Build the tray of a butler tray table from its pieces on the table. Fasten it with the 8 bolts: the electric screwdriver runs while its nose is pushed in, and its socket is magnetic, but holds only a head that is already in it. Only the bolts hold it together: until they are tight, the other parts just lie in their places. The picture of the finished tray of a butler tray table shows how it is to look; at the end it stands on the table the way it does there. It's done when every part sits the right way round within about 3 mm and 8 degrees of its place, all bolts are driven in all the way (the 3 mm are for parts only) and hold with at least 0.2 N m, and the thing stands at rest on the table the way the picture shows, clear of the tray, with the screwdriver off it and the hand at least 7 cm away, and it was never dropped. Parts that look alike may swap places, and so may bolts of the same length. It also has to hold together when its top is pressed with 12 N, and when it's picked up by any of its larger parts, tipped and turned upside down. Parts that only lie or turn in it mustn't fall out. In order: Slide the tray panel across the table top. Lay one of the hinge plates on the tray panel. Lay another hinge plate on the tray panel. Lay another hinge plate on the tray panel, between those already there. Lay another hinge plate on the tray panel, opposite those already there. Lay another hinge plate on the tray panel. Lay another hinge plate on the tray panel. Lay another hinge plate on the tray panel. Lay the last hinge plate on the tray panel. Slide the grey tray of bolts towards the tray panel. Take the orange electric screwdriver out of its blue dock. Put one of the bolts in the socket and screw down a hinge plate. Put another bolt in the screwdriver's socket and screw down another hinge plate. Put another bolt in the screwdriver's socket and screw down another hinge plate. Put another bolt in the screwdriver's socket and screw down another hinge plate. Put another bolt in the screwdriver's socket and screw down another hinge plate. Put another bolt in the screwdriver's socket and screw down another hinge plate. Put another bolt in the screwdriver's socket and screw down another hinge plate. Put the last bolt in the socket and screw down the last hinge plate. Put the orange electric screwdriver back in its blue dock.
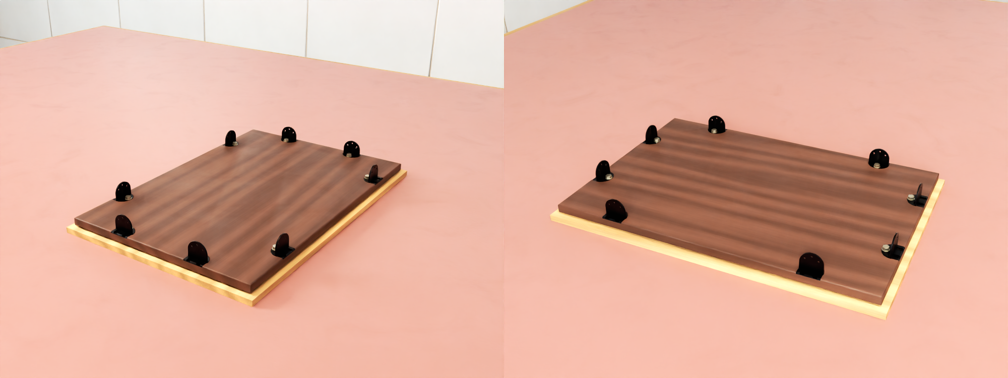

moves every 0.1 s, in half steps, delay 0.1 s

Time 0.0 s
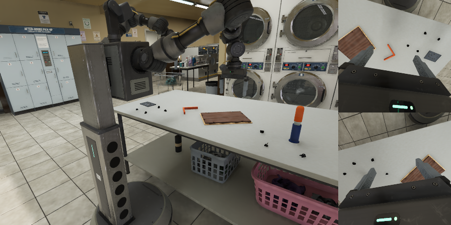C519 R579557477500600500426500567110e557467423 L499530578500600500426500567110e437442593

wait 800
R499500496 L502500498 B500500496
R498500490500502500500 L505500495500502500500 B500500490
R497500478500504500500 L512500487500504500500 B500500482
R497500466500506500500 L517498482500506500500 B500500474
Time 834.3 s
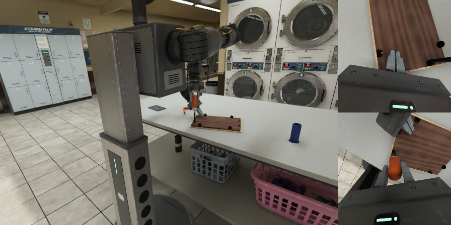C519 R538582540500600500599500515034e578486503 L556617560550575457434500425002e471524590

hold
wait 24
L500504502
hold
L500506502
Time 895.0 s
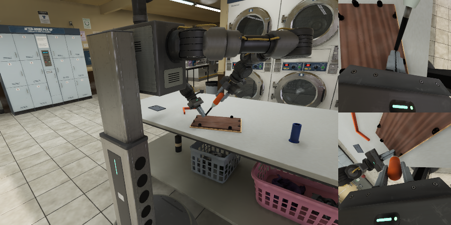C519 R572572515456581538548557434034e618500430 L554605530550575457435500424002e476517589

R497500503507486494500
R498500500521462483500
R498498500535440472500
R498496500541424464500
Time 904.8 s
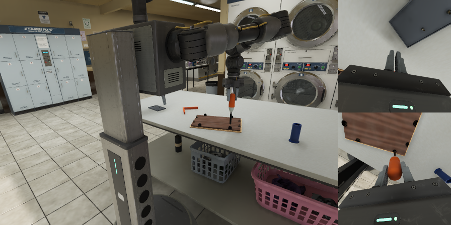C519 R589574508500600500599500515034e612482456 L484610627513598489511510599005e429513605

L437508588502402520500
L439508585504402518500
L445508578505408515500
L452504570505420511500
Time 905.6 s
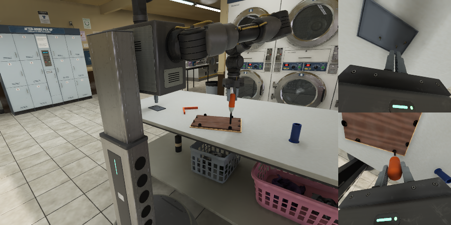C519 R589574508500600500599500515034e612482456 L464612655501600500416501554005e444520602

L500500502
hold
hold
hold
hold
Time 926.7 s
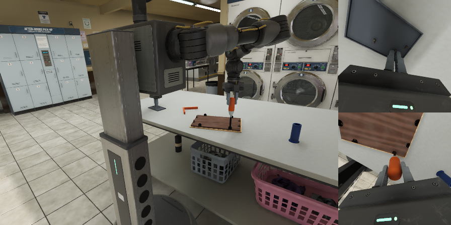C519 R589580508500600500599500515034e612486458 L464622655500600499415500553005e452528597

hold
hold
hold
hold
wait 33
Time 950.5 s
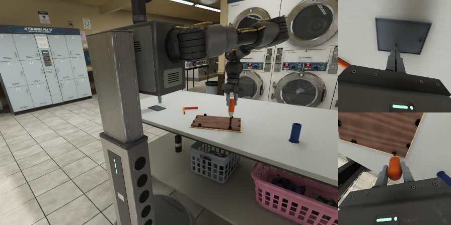C519 R589581508500600500599500515034e612487458 L476611641506600496454506589002e435514604

L576502416498594482500
R500510498500500500500 L574504416502592479500
L573506414503592479500
L575506414505590478500
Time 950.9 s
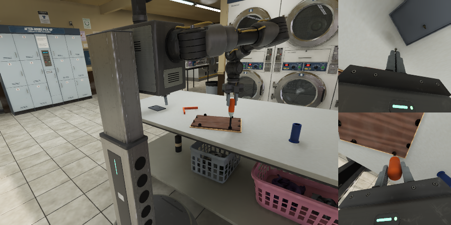C519 R589582508500600500599500515034e612487459 L491611624513599490518508598002e436512605

L577504413505590476500
L578502415507590474500e536494496
L576502418510590473500
L574500420512588473500
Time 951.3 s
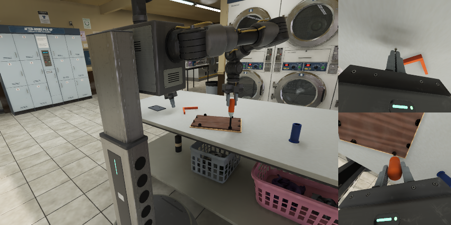C519 R589582508500600500599500515034e612487459 L506612607521596483573496568002e441512604

R502508500 L574498420514590470500
L574498420513588468500
L576498418515586468500
L575498414519586465500e555496482
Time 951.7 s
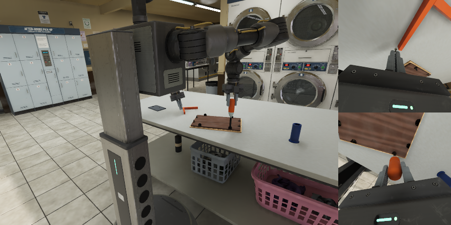C519 R589582508500600500599500515034e612487459 L521612591527593477596475511002e450511602

L575498414521584465500
L576496416522584462500
L576496416522584462500
L574496420524582460500
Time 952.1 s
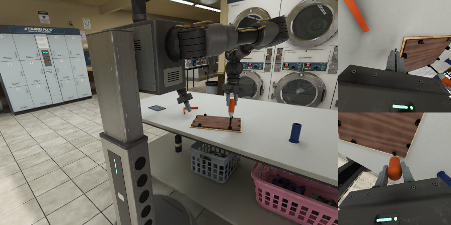C519 R589582508500600500599500515034e612487459 L536611573534589471576456453002e462511598

L576502420526580459500
L574504420528578459500
L574504416527578457500e557518461
L572502417529578455500e553524460
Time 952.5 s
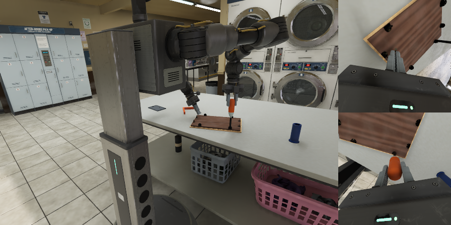C519 R589582508500600500599500516034e612487459 L553611555541584464516455412002e478513589

L573500420531576454500
L569500425531570456500e549524454
L564508427532566458500
L552516437527554463500
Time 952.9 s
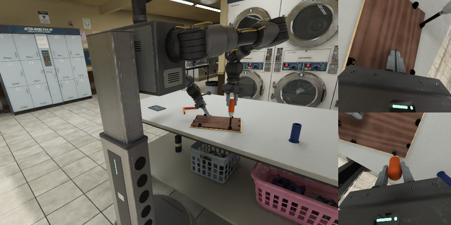C519 R589582508500600499599500515034e612488459 L567612538546578459458479412002e488518579

L541518454520540471500e524532462
L526520470512524481500
L511522485506512490500
L503520495
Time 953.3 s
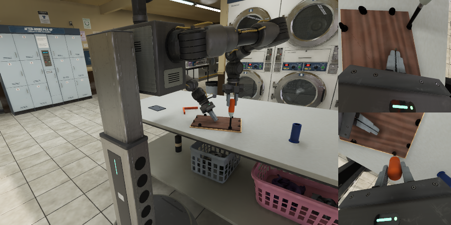C519 R589582508499600500599501515034e612487459 L574615530549575456435498424002e492522574

L500514500
L500508500
hold
hold
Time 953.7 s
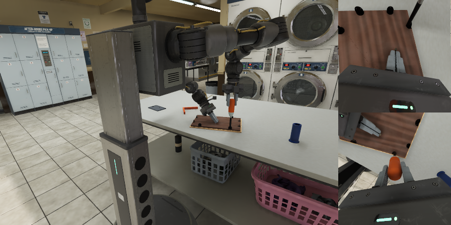C519 R589582508500600500599500515034e612487459 L575617529550575456434500425002e492525572

hold
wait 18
R502506500
R500498500
R500488500
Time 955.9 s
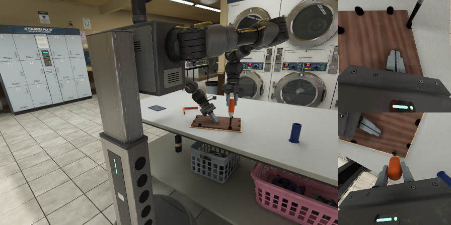C519 R589582508500600500599500515034e612487459 L575617529550575456434500425002e492525572

R500472500
R500450500500502502500
R496438501503510505500
R490440500506520511500e505466466
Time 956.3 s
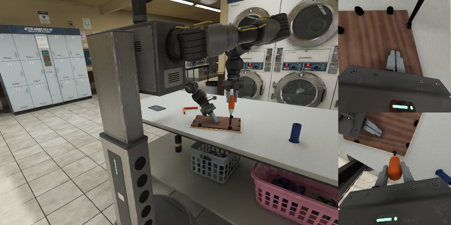C519 R589575508499600500599501514034e612484457 L575617529550575456434500425002e492524572

R484452500512534518500
R478464501516550525500 L498506500
R474476502516560535500 L498500500
R470484503513566542500 L494492499
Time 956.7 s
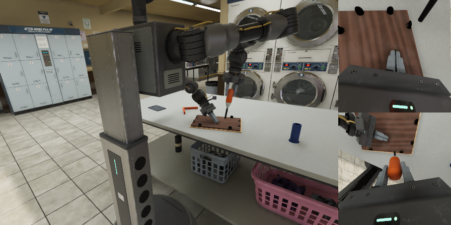C519 R585566508487599511598514487034e614481448 L575617529550575456434500425002e492525573

R464490504510568547500 L486478501
R460494505508568547500e512542426 L472466502
R461506507504558546500 L451462503
R461516509503548542500 L433462501
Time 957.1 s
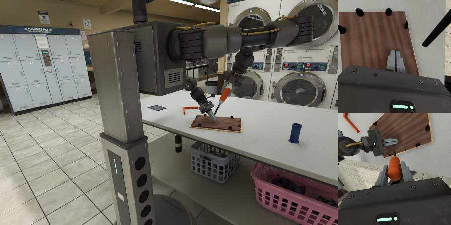C519 R578564509466589529573545448034e618489432 L571612529550575456434500425002e490521576

R465524510501534531500 L422472501
R470522513500522520500 L427478504e445490549
R480520513500510510500 L446486504
R488516509 L464490502e466508524
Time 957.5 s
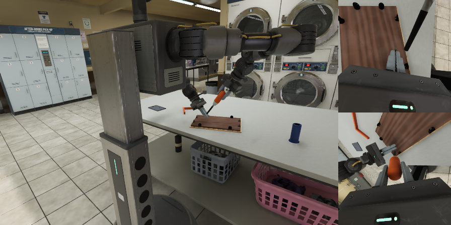C519 R572569511456581538550557435034e618497427 L556607530550575457434500425002e481515586

R495506505 L485492499
hold
R500498498500500502500
hold
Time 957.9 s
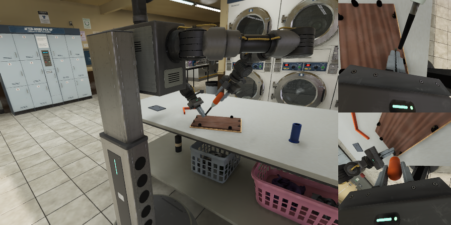C519 R571570512456581538549557435034e618499428 L554606530550575456434500425002e477516589

hold
hold
hold
hold
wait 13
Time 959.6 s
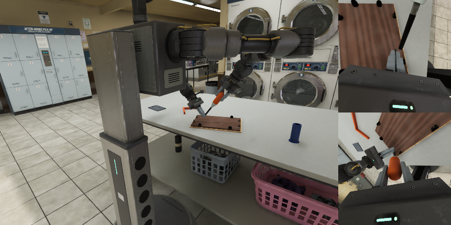C519 R571571512456581538549558434034e618499427 L554606530550575456434500425002e477516589

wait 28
R503500503
R506500507
R508500507
R507496505
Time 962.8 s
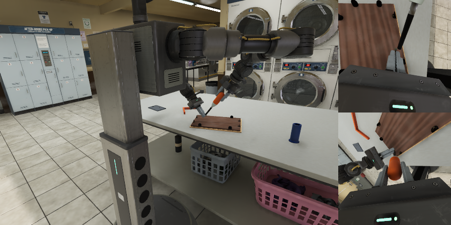C519 R571571513455581538549558434034e618499428 L554606530550575456434500425002e477516589

R503498503
R501498504 L498498500
hold
hold
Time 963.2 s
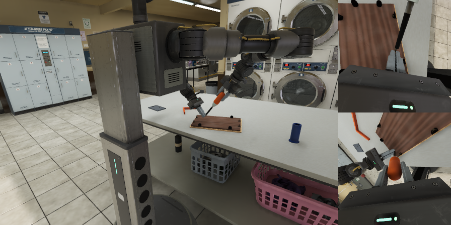C519 R572571514456581538549558434034e618499429 L554606530550575456434500425002e477516589

hold
hold
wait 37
R498500500
R497502503
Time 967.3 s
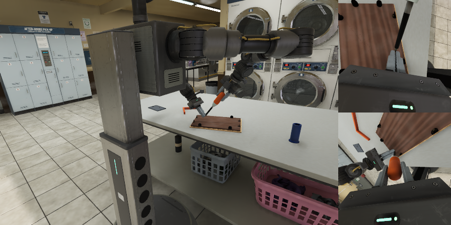C519 R572571514456581538549558434034e618499429 L553605530550575456434500425002e477516589

R497502503
R496500501502500500500
R498500500512480491500e501492504
R498500500524454478500
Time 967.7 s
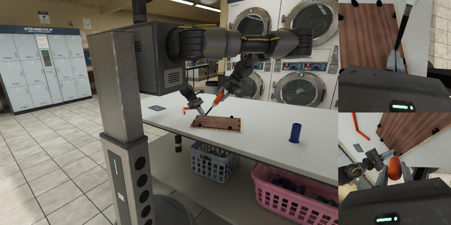C519 R572572514456581538549558435034e618500429 L553606530550575456434500425002e477516589

R500498502536434469500
R498500502543422464500
R498498502545418461500
R496498501546416459500
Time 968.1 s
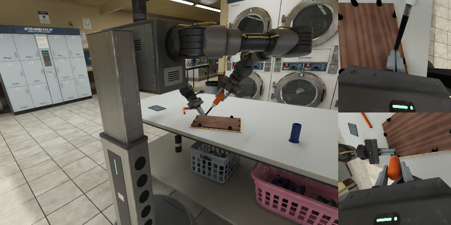C519 R572572515455581538579555475034e618498430 L553606530549575456434500425002e477516588

R496500499545418461500
R498500498541422464500e501488506
R498500500533438472500
R498500500524456480500
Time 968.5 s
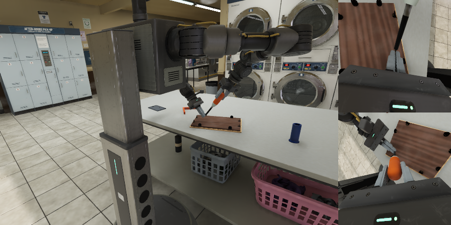C519 R572571515456582538588530538034e618496431 L553606530549575457434500425002e477515588

R498500500514476489500
hold
hold
hold
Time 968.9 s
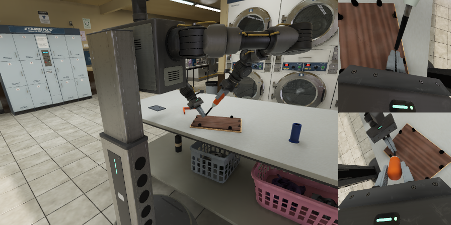C519 R572572515456582537580516558034e618496431 L553606530549575456434500425002e477515588

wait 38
R500496500
R500496500495512505500
R500498502481536516500
R500500502469558527500
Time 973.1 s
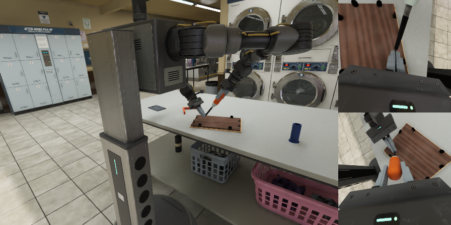C519 R572571515456582537581518556034e618495431 L554605530550575456434500425002e477515588

R500500502461576535500
R500500500457582538500
R500500500456586541500
R500500500457584538500e499506496
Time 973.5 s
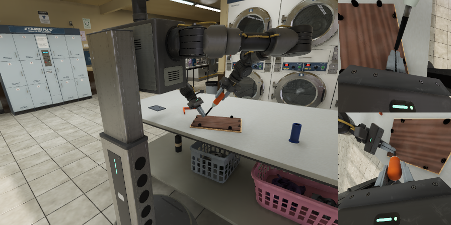C519 R572572515456582537589546505034e618498431 L553605530549575456434500425002e477515588

R502500500459580538500
R502500500464568533500
R500502500475552524500
R500498500485534514500
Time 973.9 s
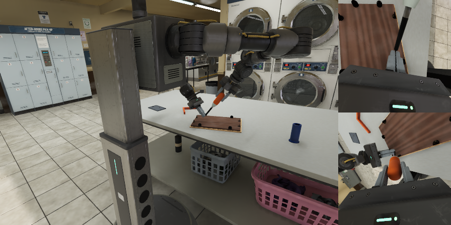C519 R572572515455581538558559443034e618500430 L554605530550575456434500425002e477515588

R498496500493516506500
hold
R500498500
hold
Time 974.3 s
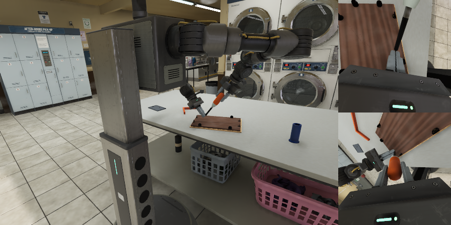C519 R572572515456581538549557434034e618500430 L554605530550575456434500425001e477515588

hold
hold
hold
hold
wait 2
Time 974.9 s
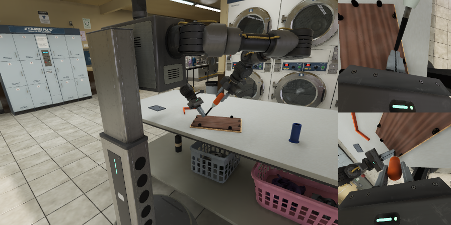C519 R572572515455581538549558435034e618500430 L554605530550575456434500425001e477515588

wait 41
L500500500500500500514
L500500500500500500507
hold
hold
hold
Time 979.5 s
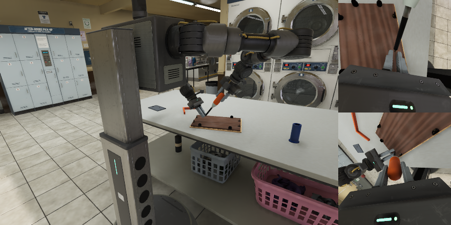C519 R572572515456581538549558434034e618500430 L554606530550575456434500425006e477515588

hold
R500496500 L498498500
R503490497 L495492503
R508482492500498500500 L488486511498498502500
R517472486501494494500 L478480521495492507500
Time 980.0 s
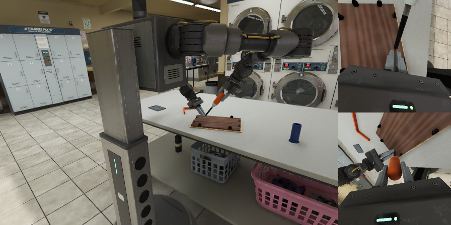C519 R573571514456581538549558435034e618500429 L553605531550575456434500425006e476515588

R528468486501488487500 L469476534490482512500
R539468491501476477500 L458482550482466522500
R547476498499466469500 L448492563477450534500
R554482502498456462500 L443502574469434544500
